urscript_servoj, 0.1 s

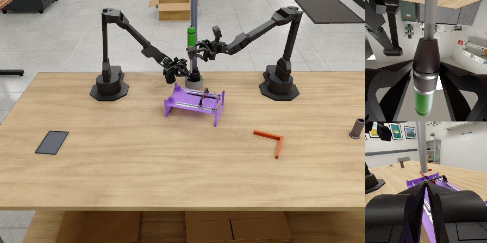R joints 96 8 133 -120 60 -34, 169 -33 164, 68 73 -11, 73 -68 0, 2. L joints 76 -2 122 0 -35 0, 182 -26 304, 24 -97 10, 97 24 0, 36. Camera 1519 -42 956, -78 -1 -63, -1 100 -1
servoj([1.6719, 0.1331, 2.3150, -2.0949, 1.0441, -0.5866]) # right
rq_move(248) # right
servoj([1.3299, -0.0425, 2.1258, 0.0032, -0.6130, -0.0055]) # left
rq_move(115) # left

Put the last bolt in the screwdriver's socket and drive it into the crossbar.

servoj([1.6537, 0.1407, 2.2988, -2.1093, 1.0289, -0.5866]) # right
rq_move(255) # right
rq_move(154) # left
